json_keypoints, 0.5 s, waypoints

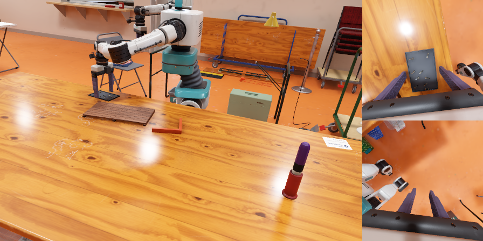R 375 -249 177, 0 0 -100, 64 -77 0, 44. L 427 254 21, 0 0 -100, -29 -96 0, 112. Base. Camera -215 1580 570, 12 -89 -44, -98 -17 7
{"right": {"points": [375.4, -248.6, 297.4, 354.4, -224.1, 177.5, 395.5, -273.4, 177.4]}, "left": {"points": [426.4, 254.1, 141.3, 407.9, 191.0, 21.2, 445.5, 317.3, 21.4]}, "base": [0.0, 0.0, 0.000]}

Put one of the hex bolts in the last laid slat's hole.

{"right": {"points": [375.3, -248.7, 297.7, 354.3, -224.2, 177.8, 395.5, -273.5, 177.7]}, "left": {"points": [375.6, 249.7, 299.1, 333.1, 198.7, 179.4, 417.7, 299.8, 178.8]}, "base": [-0.1, -0.1, 0.000]}
